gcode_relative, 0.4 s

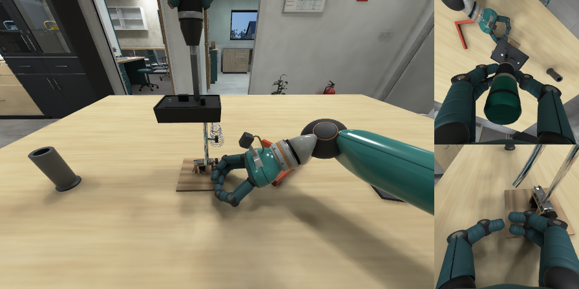R 413 6 18, 0 84 -54, 100 1 1, 6, tips 0 -12 129, 12 11 131, -12 11 130. L 461 39 339, 0 -1 -100, -51 86 -1, 22, tips 0 19 144, 12 -20 146, -12 -20 145. Base. Head 0 35. Camera 194 0 286, 82 0 -57, 0 -100 0

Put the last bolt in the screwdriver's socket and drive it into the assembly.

T1 G91 G1 X0.0 Y0.0 Z0.0 A0.0 B0.0 C0.0 S16.2
T2 G91 G1 X0.1 Y-1.1 Z-2.2 A0.0 B0.0 C0.0 S6.6
